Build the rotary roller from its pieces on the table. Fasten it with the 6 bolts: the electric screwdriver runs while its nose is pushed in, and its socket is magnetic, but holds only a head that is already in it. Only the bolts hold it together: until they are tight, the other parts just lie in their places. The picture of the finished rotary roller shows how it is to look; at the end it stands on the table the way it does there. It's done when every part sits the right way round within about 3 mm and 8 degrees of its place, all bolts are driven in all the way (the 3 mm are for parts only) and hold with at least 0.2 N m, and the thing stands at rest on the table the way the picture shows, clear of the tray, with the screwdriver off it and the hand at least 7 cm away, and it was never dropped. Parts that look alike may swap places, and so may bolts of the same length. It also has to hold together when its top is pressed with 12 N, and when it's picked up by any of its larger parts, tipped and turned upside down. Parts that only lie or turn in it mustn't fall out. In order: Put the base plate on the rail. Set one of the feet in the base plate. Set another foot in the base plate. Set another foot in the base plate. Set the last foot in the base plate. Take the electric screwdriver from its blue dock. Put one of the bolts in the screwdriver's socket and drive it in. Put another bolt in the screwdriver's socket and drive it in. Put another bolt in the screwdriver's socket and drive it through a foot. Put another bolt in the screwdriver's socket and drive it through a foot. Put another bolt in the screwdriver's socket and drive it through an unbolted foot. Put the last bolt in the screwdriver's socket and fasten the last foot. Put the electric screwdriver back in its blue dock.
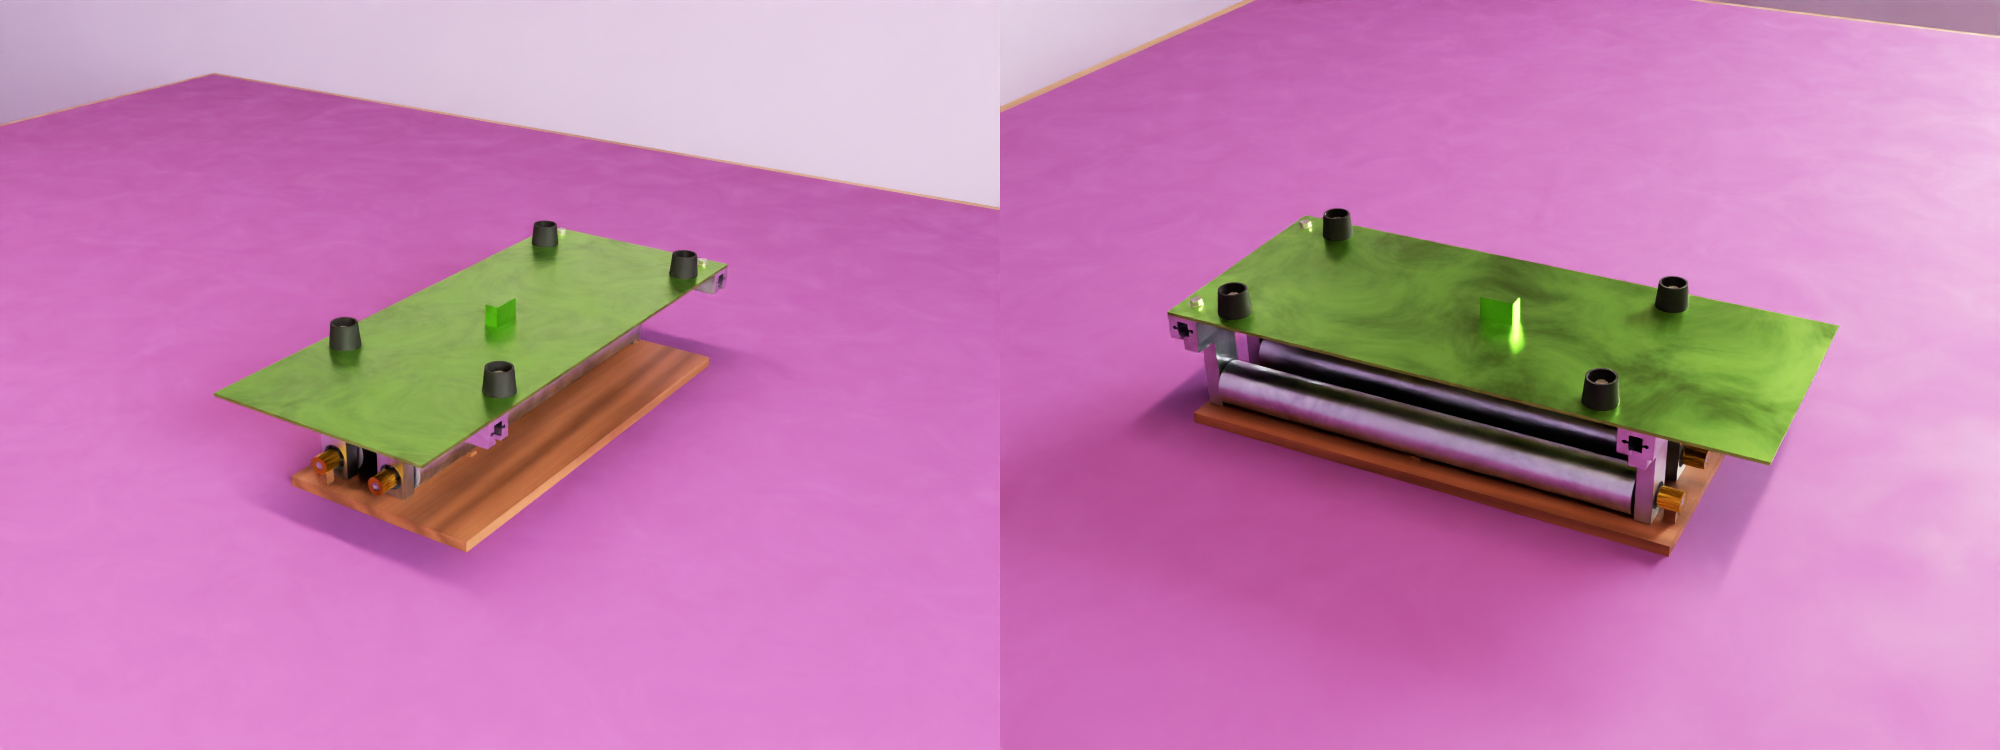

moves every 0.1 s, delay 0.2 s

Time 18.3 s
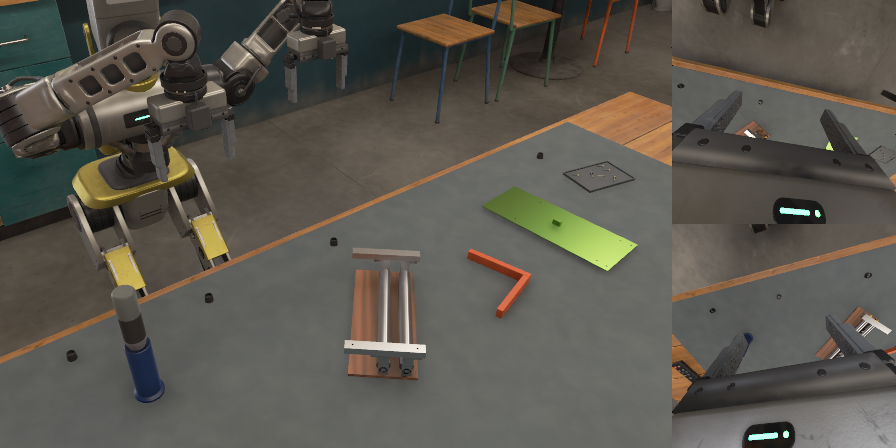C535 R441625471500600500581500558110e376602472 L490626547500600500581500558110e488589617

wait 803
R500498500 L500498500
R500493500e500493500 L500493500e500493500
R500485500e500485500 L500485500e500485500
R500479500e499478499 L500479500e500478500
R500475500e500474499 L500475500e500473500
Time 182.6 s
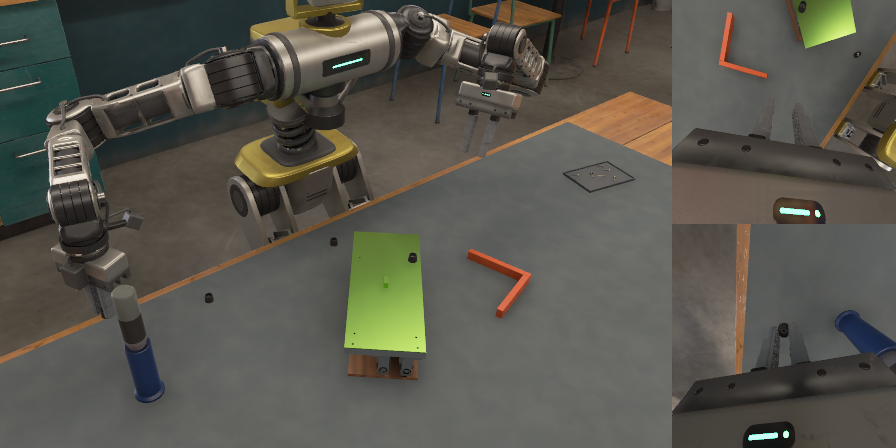C535 R406673440499600500587500452014e379624506 L567644515478592469419500559025e610631584

R550483511500506499500e502486479
R551486510501507499500 Le501497502
R551488507501507500500
R551489505500506500500
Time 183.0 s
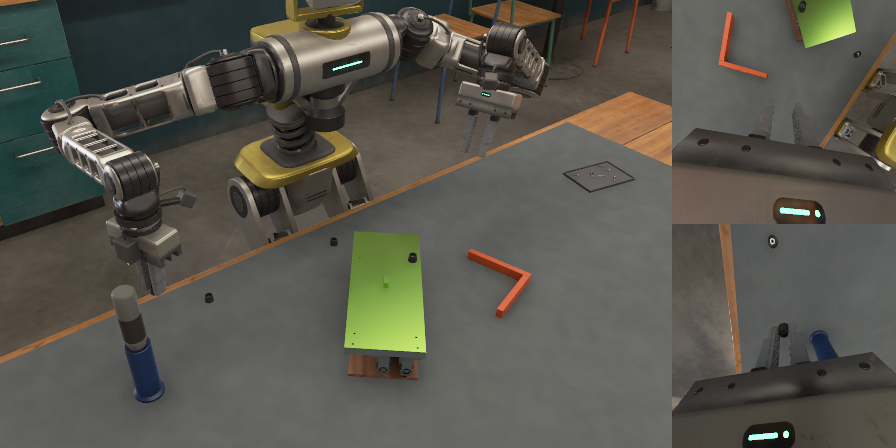C535 R425667444499600500583501445014e380622501 L567644515478592469419500559025e611632584

R552492503500506499500
R552494500501507499500
R552496497501507499500
R552497493500506500500
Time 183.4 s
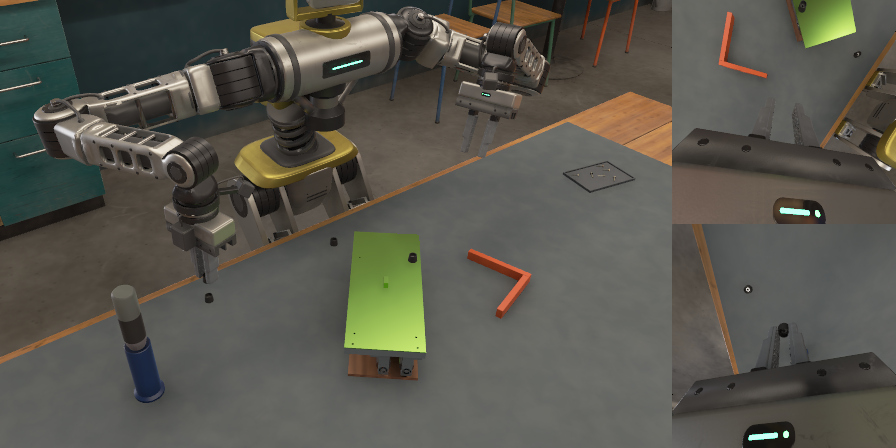C535 R447663445499600500578501437014e385614485 L567644515478592469419500558025e611631584

R551499490500506500500
R551502487500507499500e543476463
R551503485500507499500
R550503482499506499500
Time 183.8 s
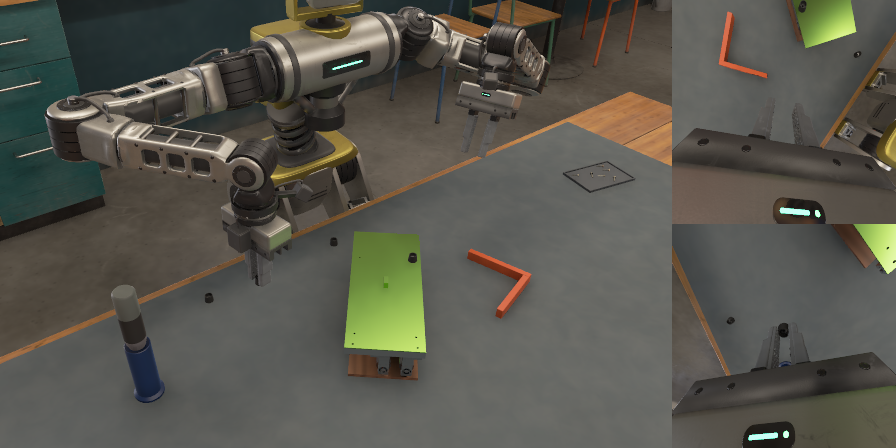C535 R472662441498600502570503429014e404602461 L567644515478592469419500558025e611631584

R548506481499506500500
R547508479500506500500
R544510480500505499500
R536512483499504499500e538499490
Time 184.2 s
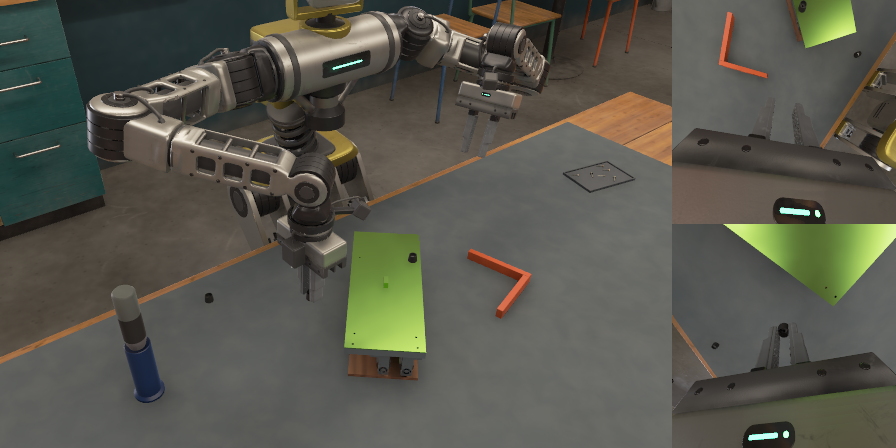C535 R492665433498600502563503422014e425596449 L567644515478592469419500558025e611631584

R525515487499503499500
R514515490
R506514494500501500500
R502511498
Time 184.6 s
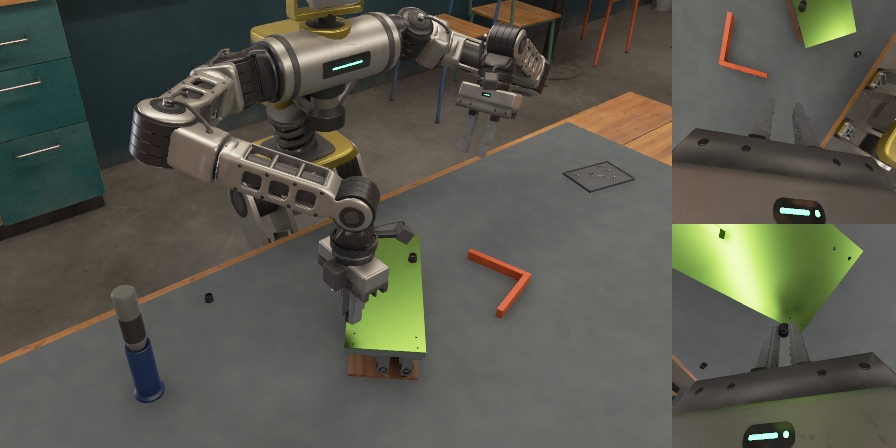C535 R504670427498600502560502420014e436596446 L567644515478592469419500558025e611631584

R501507500
R500503500
hold
hold
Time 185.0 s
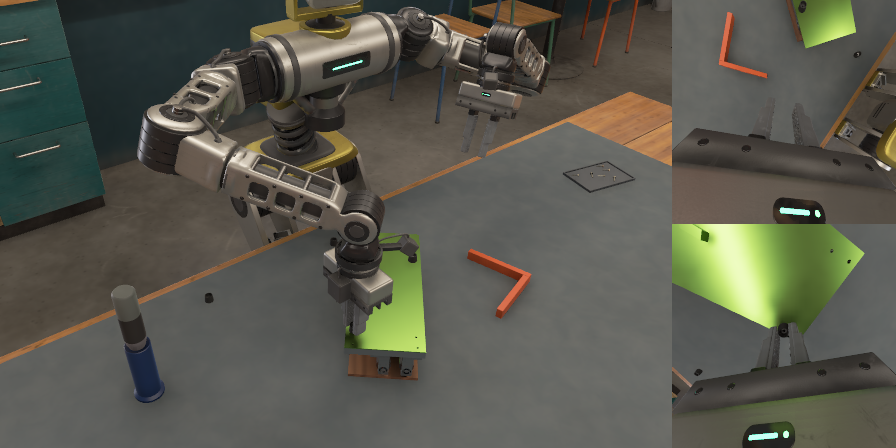C535 R505674427498600502559502419014e439599445 L567644515478592469419500558025e611631584

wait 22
R500501499
R501502499
R501503499
R501503500
R500503500
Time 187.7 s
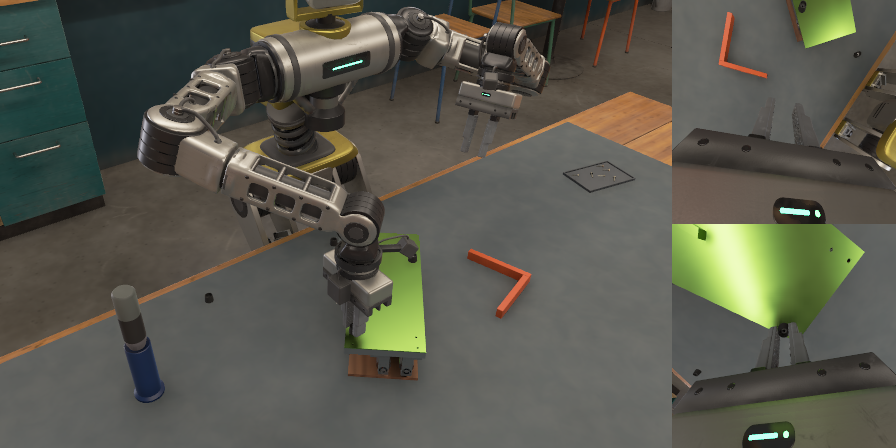C535 R505674426498600502559502419014e439599445 L567644515478592469419500558025e611631584

R500503500
hold
hold
hold
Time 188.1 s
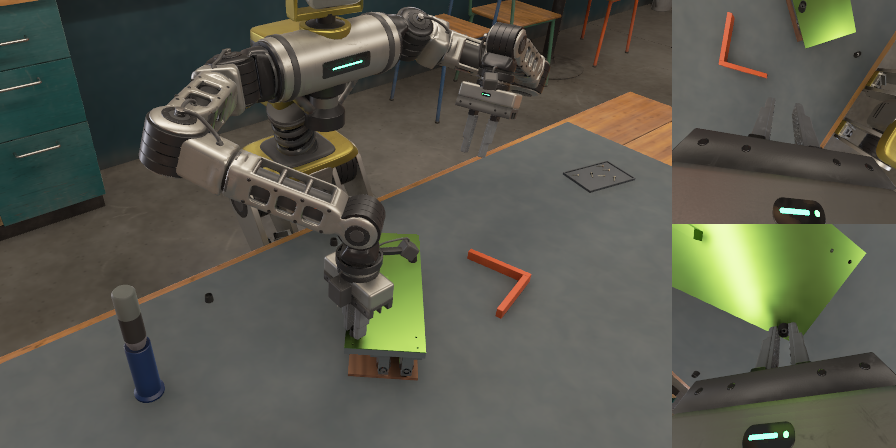C535 R505675426498600502559502419014e440599445 L567644515478592469419500558025e611631584

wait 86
R500501500500500500514
R500501500500500500512
hold
hold
hold
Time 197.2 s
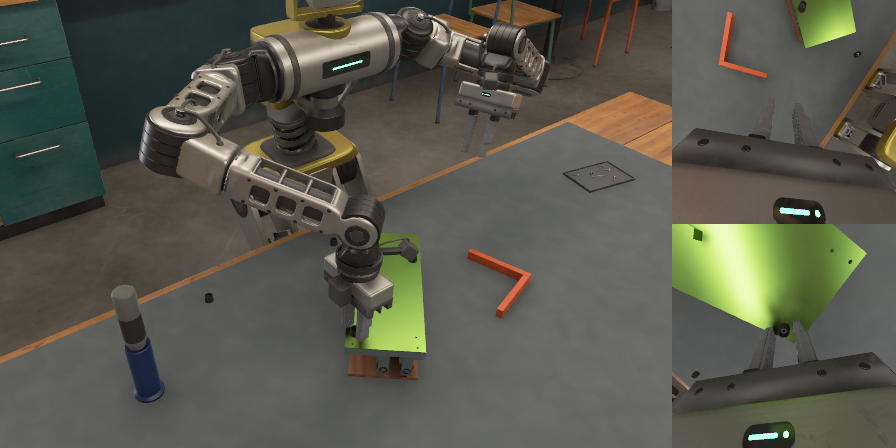C535 R505676426498600502559502419026e440599445 L567644515478592469419500558025e611631584

R500495500
R500490500
R500482500
R500475501500500500504
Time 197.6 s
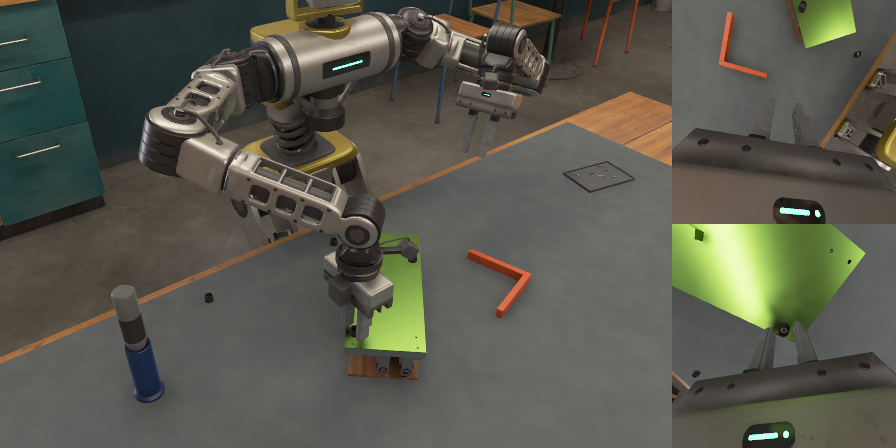C535 R505674426498600502559502419026e440599445 L567644515478592469419500558025e611631584

R499473505499503502500
R498477511499507505500
R496487521498510507500
R495497532497512509503e508488501
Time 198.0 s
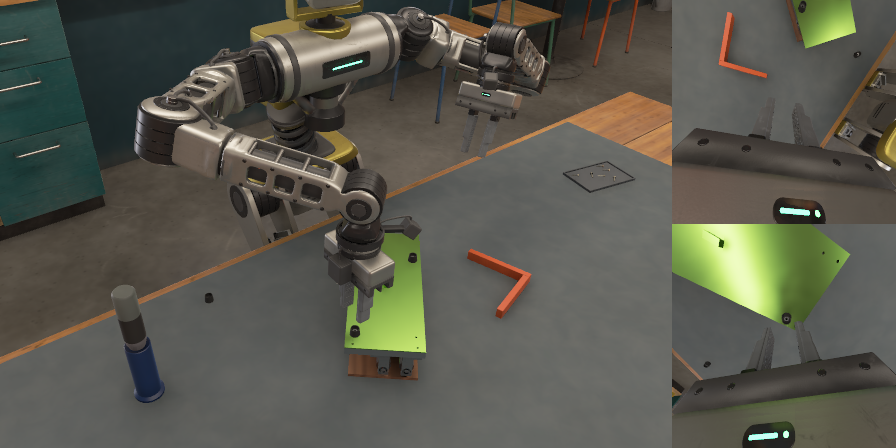C535 R505663428495600501555503417030e438594446 L567644515478592469419500558025e611631584

R494506542497513509500
R494512548497513509500
R493515550497511508500
R493514551497509507500
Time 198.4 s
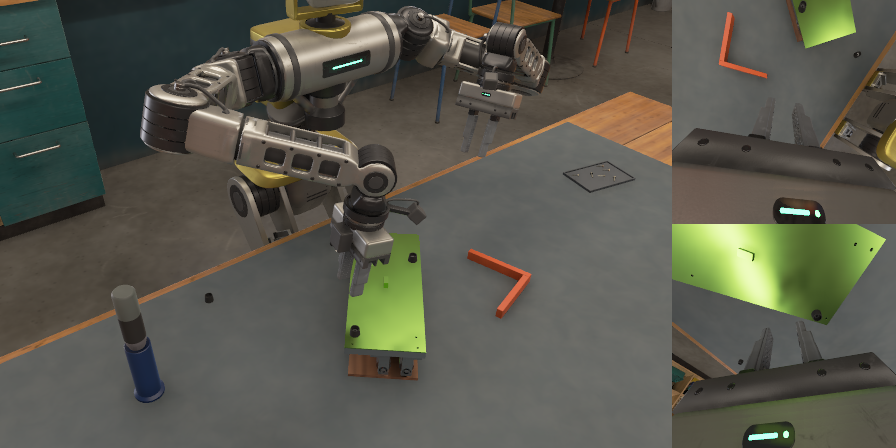C535 R503664443484599499541505409033e441591446 L567644515478592469419500558025e611631584

R493514552497508506500
R494514553498508505503e526500500
R494515553498507504500
R494515553498506504500
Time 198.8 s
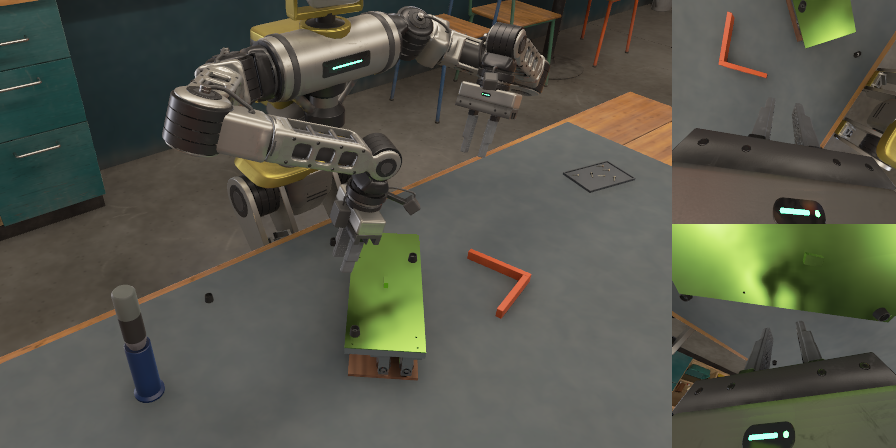C535 R500670465474596497528504404035e449591446 L567644515478592469419500558025e611631584

R494516551498506504500
R494516550498506503500
R494516548498506503500e543512511
R495516545498505503504
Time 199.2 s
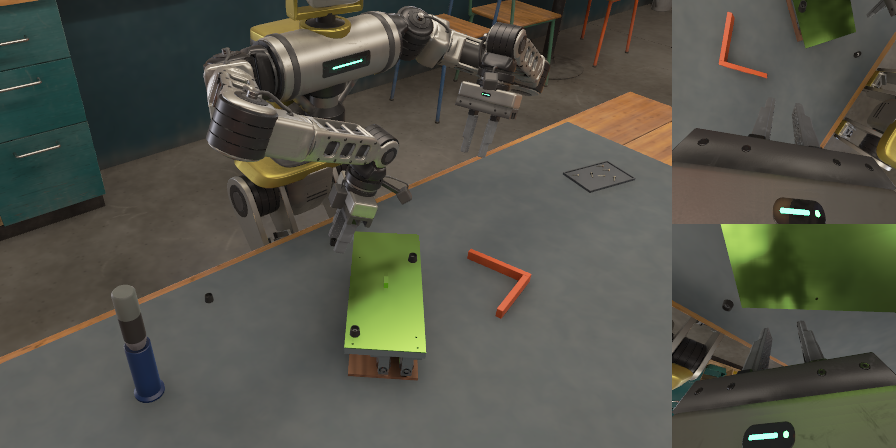C535 R498677487467594496519502402036e464594446 L567644515478592469419500558025e611631584

R496516538499504503500
R496515529499503502497
R498512517
R500508508
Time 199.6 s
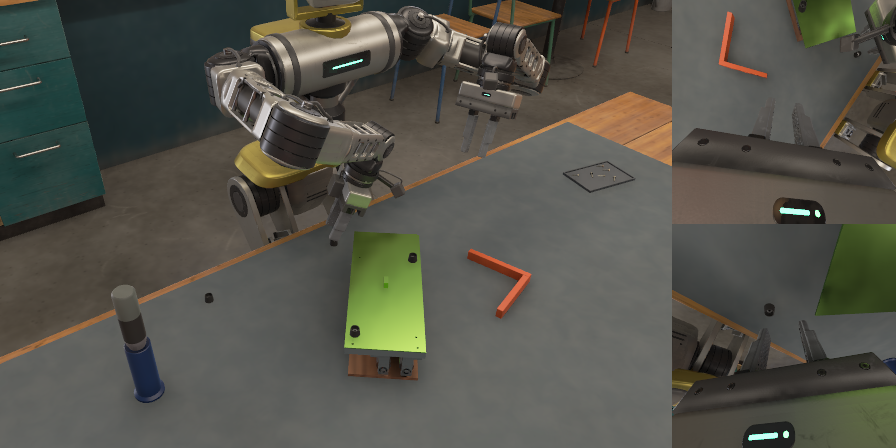C535 R497684505463593495512500401040e482600451 L567644515478592469419500558025e611631584

hold
R500501501
hold
R500500500
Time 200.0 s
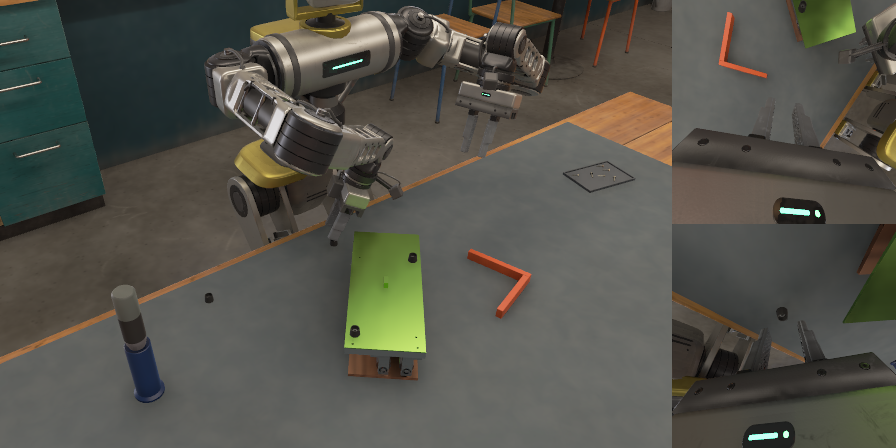C535 R496687509463593495511500401038e487604454 L567644515478592469419500558025e611631585

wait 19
R500502500
R500504500
R500509499
R500512499
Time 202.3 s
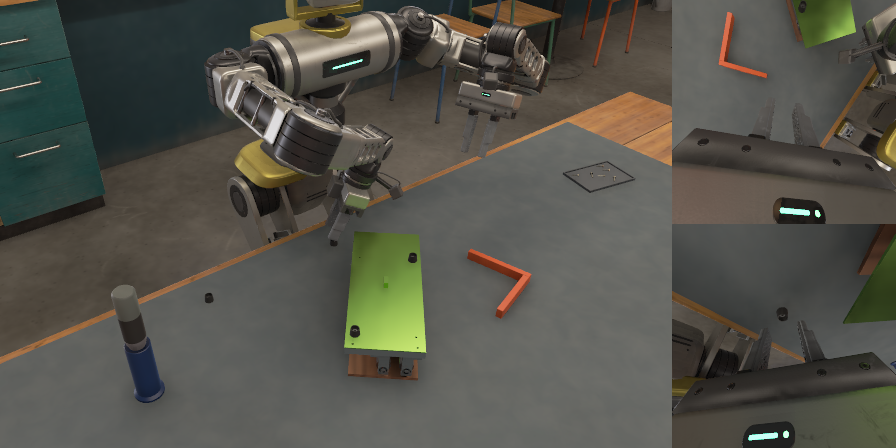C535 R496687509463593496511500401038e487604453 L567644515478592469419500558025e611631585

R500511499
R501508500
R501505500
hold
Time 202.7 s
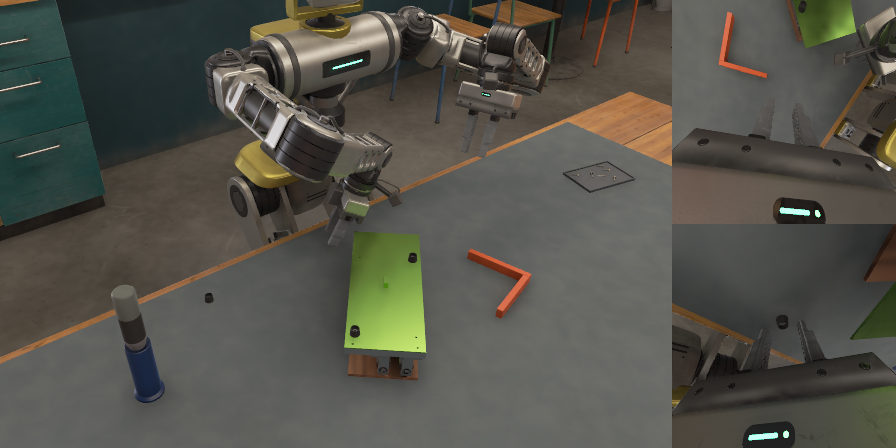C535 R496691508462593495511500401038e487607454 L567644515478592469419500558025e611631585

hold
R500500500500501500462
hold
hold
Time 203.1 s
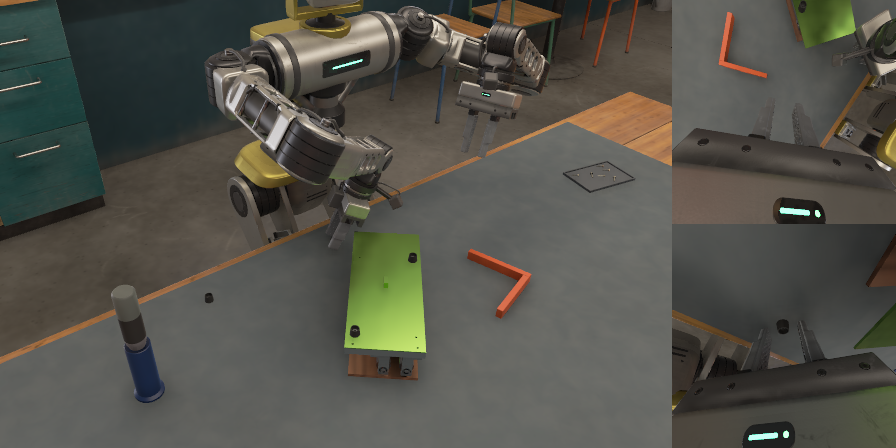C535 R497692508463593496511500401038e488608454 L567644515478592469419500558025e611631585

hold
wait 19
R500499500
R500496500
R500491501
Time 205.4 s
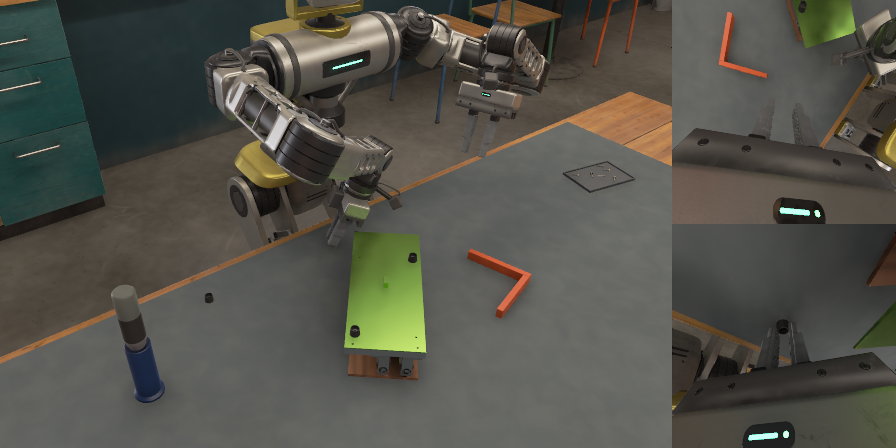C535 R497692508463593496510500401015e488608454 L567644515478592469419500558025e611631585

R500484502
R500478503
R500472503
R501469503
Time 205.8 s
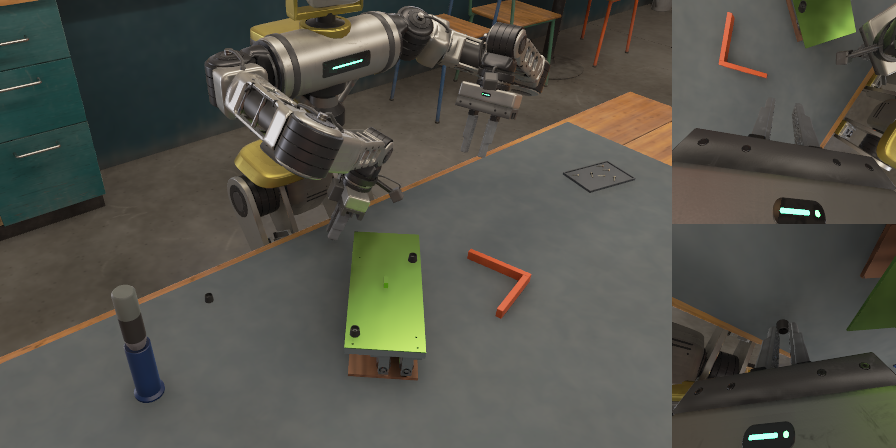C535 R497687509463593496510500401015e487605454 L567644515478592469419500558025e611631585

R501468502500499500500
R502470498500497500500
R505476489500494500500
R508482478501490500500
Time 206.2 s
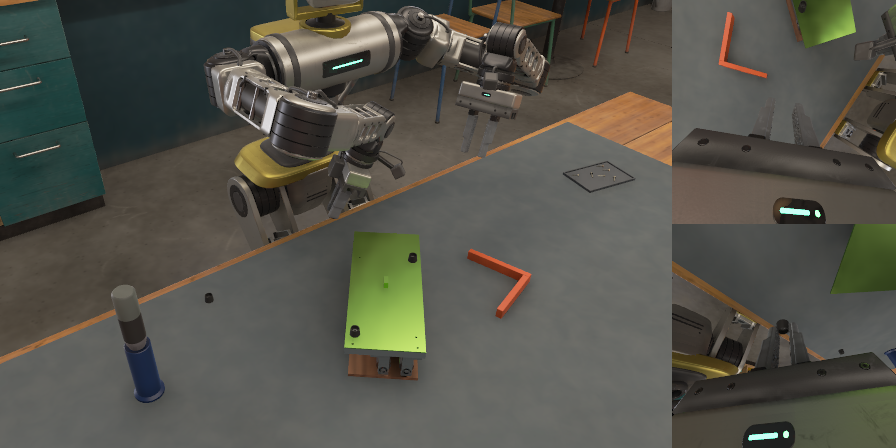C535 R497672509463593495513500401015e485595453 L567644515478592469419500558025e611631585

R512488465501485500500e480487493
R515494456500482500500
R517499452499480500500
R518502451499479500500
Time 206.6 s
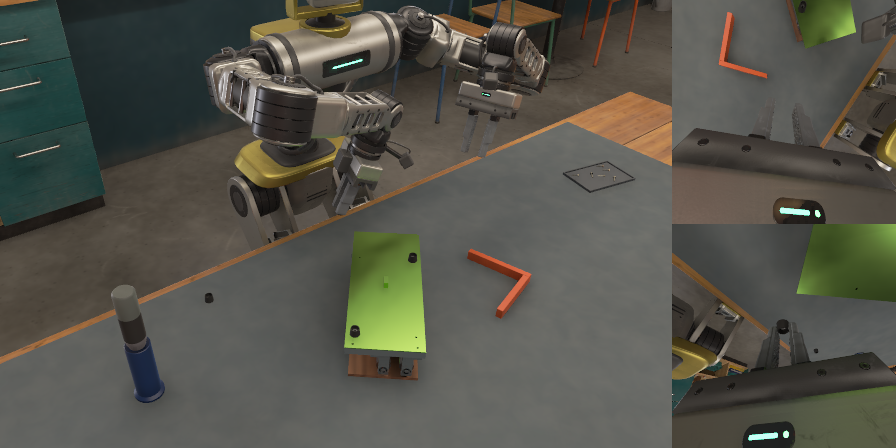C535 R501667498465593490529501404015e479591451 L567644515478592469419500558025e611631585

R516505458499482500500
R512509468499486500500
R508512479499491500500
R504512488500495500500
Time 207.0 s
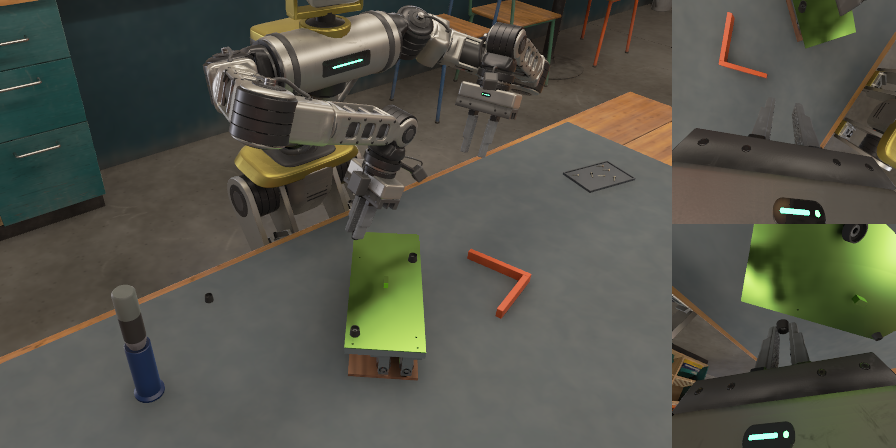C535 R507668479469593481554500416015e472591449 L567644515478592469419500558025e611630585

R501510495
R501508499500499500500
hold
R500501501
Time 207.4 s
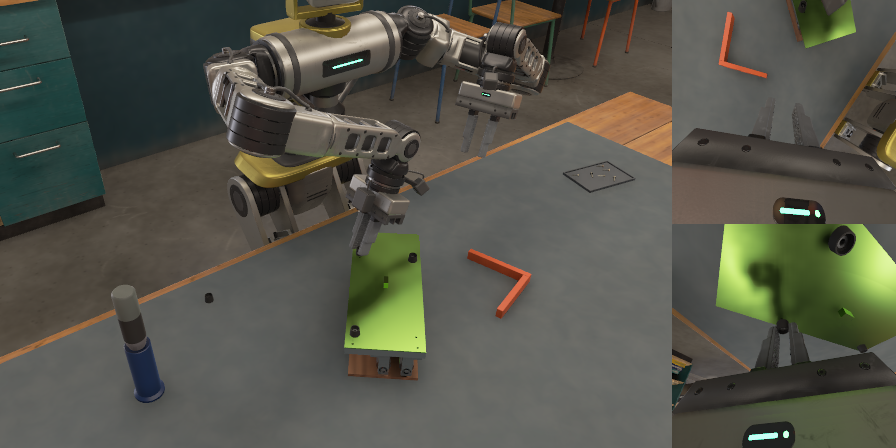C535 R509673474470593478559500419015e471593448 L567644515478592469419500558025e611630585

hold
hold
hold
hold
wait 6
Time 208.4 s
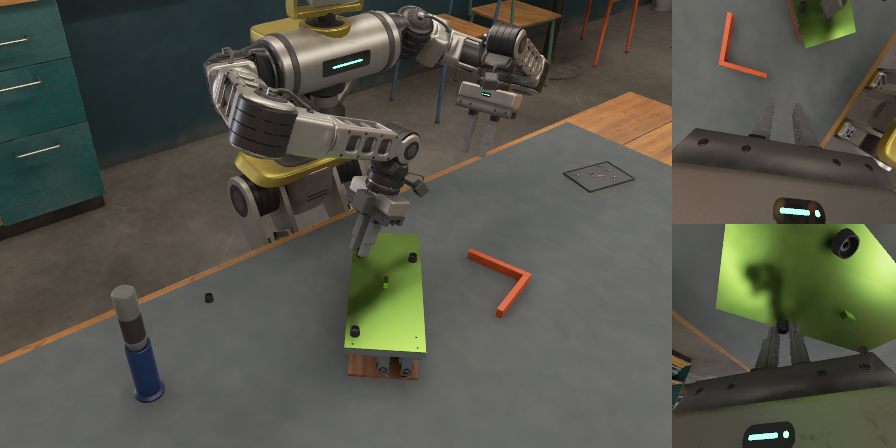C535 R509674475470593478559500420015e471594448 L567644515478592469419500558025e611630585

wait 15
R500501500
R500502500
R500503500
R500503500
hold
R500501500
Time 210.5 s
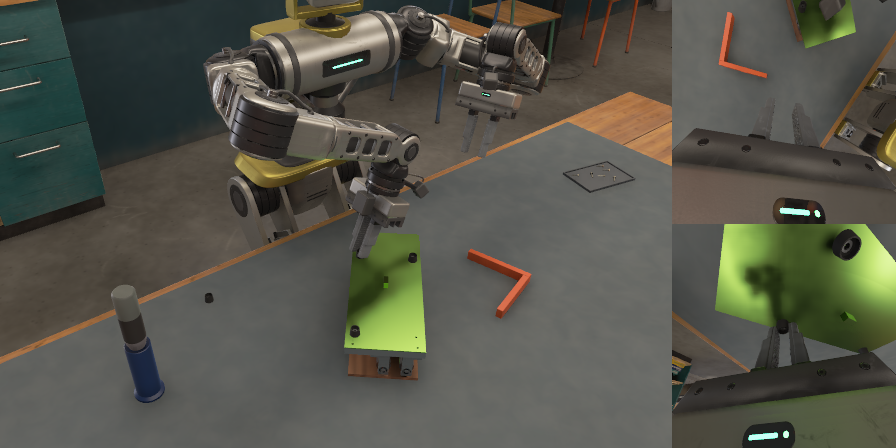C535 R509674475470593478559500420015e471594448 L567644515478592469419500558025e611630585

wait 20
R499500499
hold
hold
hold
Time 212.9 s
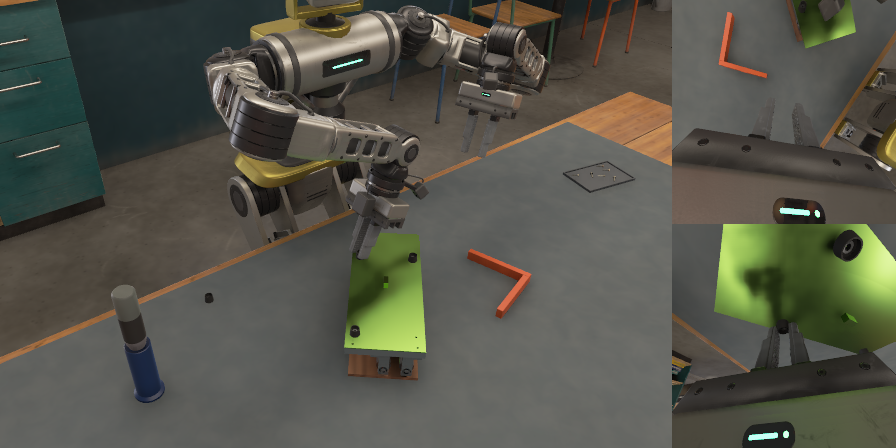C535 R509675475470593478559500420015e471595448 L567644515478592469419500558025e611630585

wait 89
R500501500500500500515
R500501500500500500511
hold
hold
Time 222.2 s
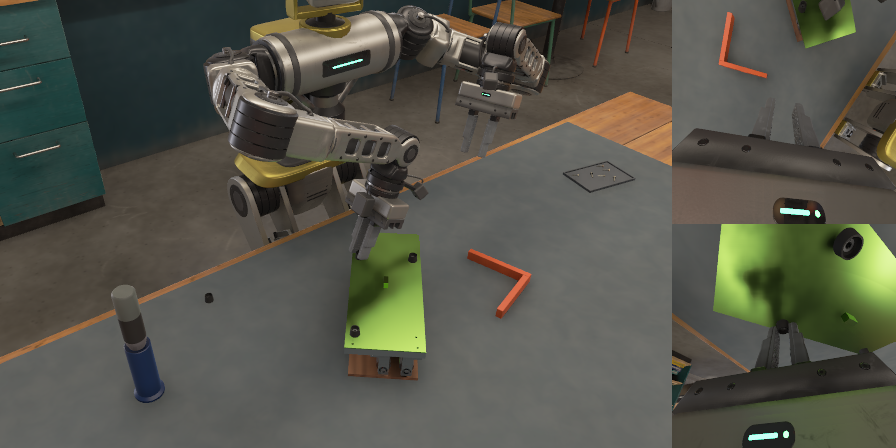C535 R509675474470593478559500420028e471595448 L567644515478592469419500558025e611630585

R500498500
R500494500
R500488500
R500481500
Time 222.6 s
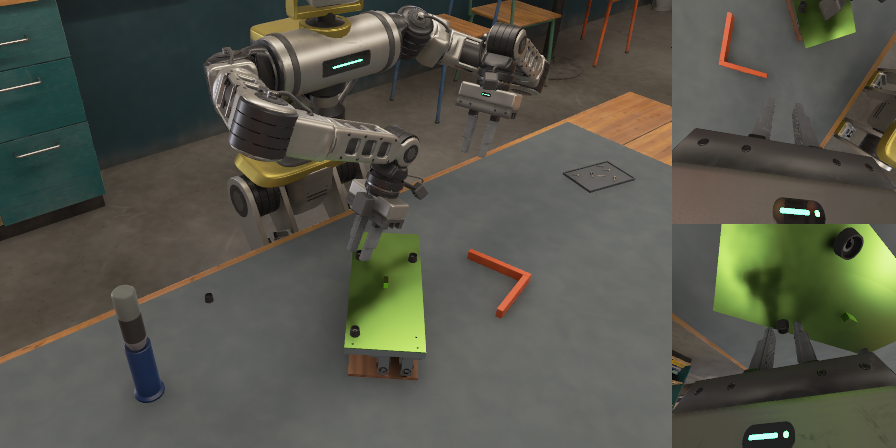C535 R509675474470593478559500420026e471595448 L567644515478592469419500558025e611630585

R499475498500500500505
R497473495502499499500
R492477490504498498500
R485487484506496497500e462493495
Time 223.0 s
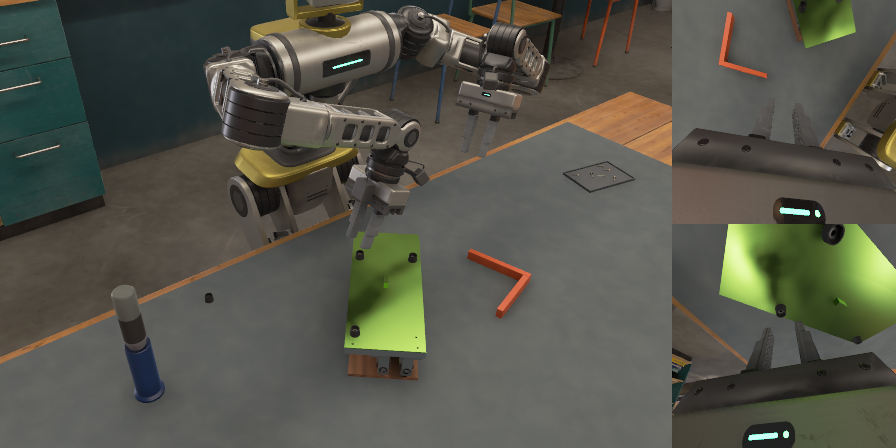C535 R508664474471593479560501420031e467589448 L567644515478592469419500558025e611630585

R478498478509494496500
R470509474512492494500
R464516473513491493505
R460518478513491492500
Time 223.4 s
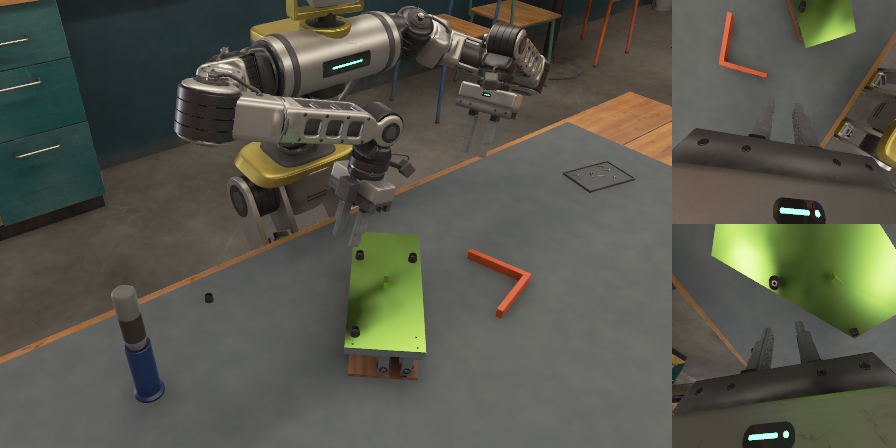C535 R499662465479597489567506426031e445590446 L567644515478592469419500558025e611631585

R458517484513490492500
R455517489513490491500
R453517494512491491500
R452515499511491491500
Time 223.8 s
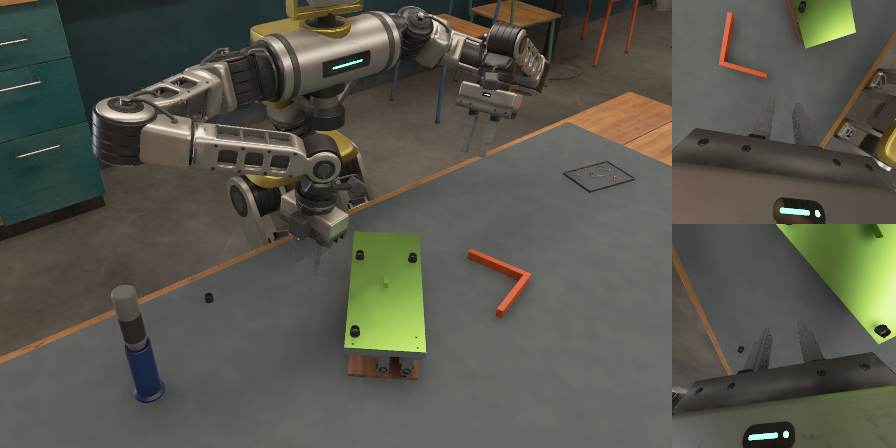C535 R483669458490599504576510436036e421598451 L567644515478592469419500558025e611631585

R453514504510491491505
R453514508510491491500
R453515510509492491497e462517549
R453516511508493492500
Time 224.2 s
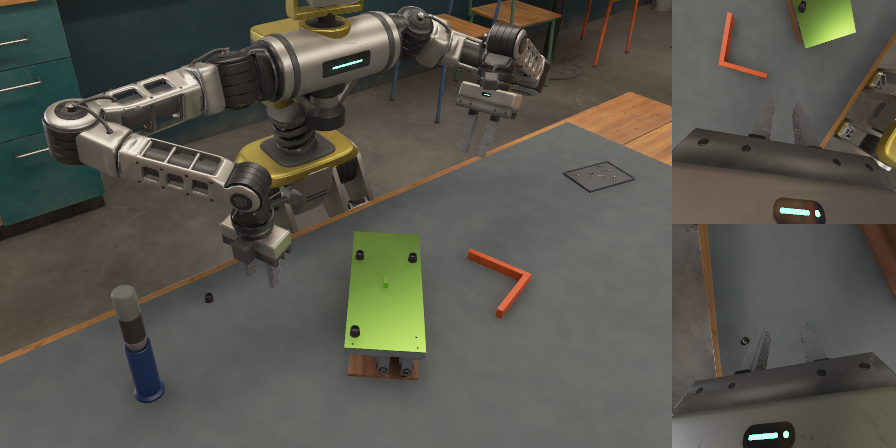C535 R463676459504598519585507448041e396607468 L567644515478592469419500559025e611631585

R457515512507494493500e477513544
R466514512506495494500
R476513510504496496500
R486510506502498498500
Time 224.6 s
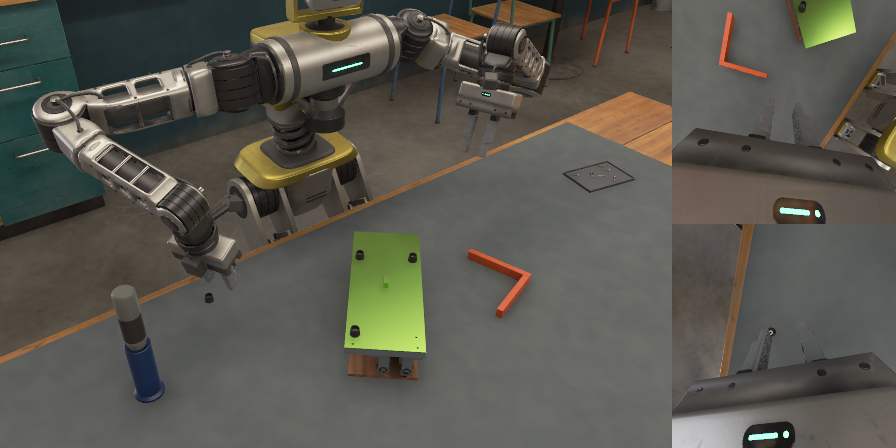C535 R443683465515594532591500458038e381614493 L567644515478592469419500558025e611631584

R494507502
R498504500
hold
hold
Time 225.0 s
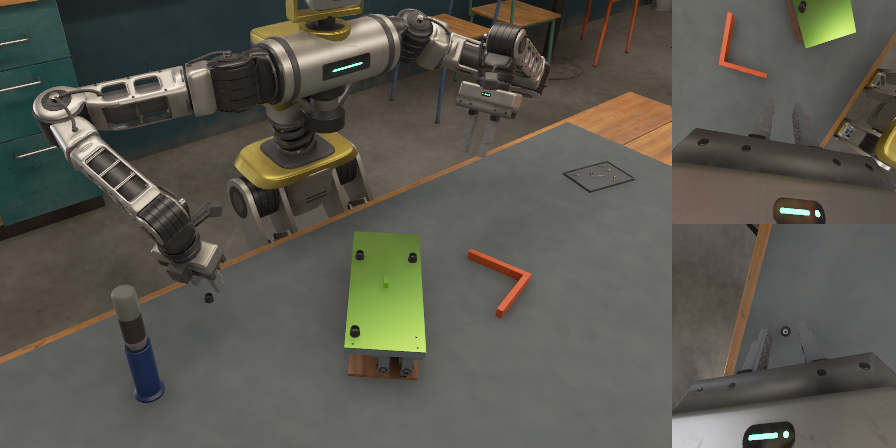C535 R439686467516593534591499459038e380614496 L567644515478592469419500558025e611631584

R500500500500499500500
hold
hold
hold
hold
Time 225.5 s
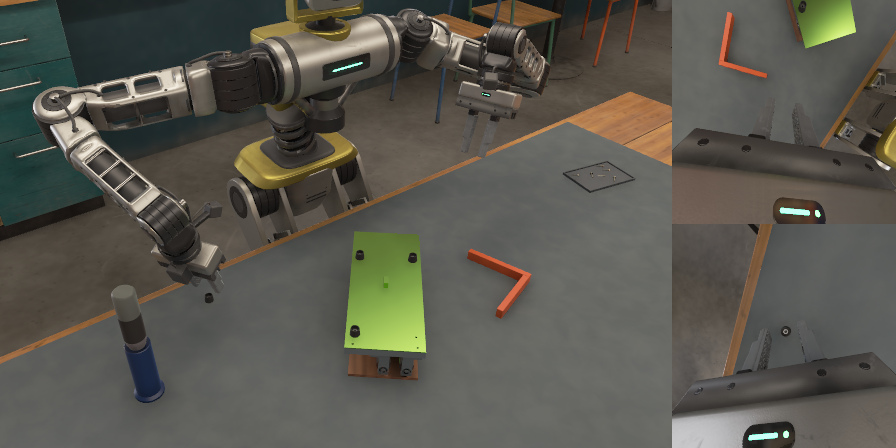C535 R439686467516593534592499460038e380614496 L567644515478592469419500558025e611631584

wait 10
R500501500
R500503500
R500507500
R500511500
R499512500500500501500
R499510501
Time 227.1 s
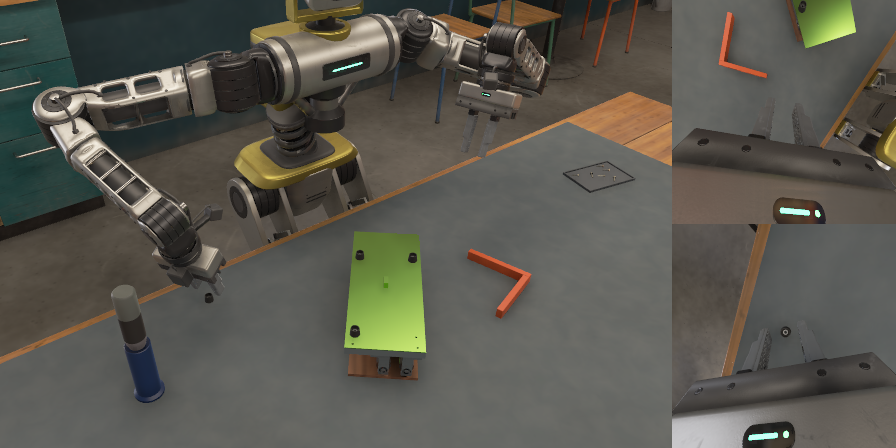C535 R439688467516593534592499460038e380614495 L567644515478592469419500558025e611631584

R500507501
hold
hold
R500500500500500500462
